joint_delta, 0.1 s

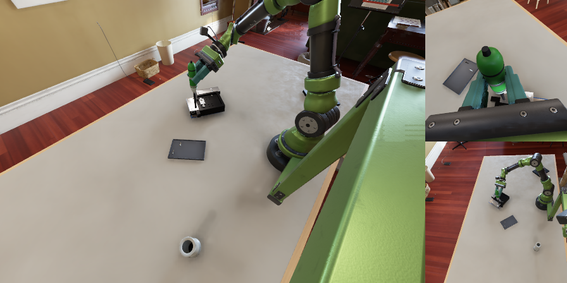R joints 13 24 -3 104 41 83 33, 450 65 203, 25 80 -54, 96 -30 1, 31. Camera 27 444 537, 38 -45 -81, -76 -65 0

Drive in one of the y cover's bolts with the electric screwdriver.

R497501499503499489501469
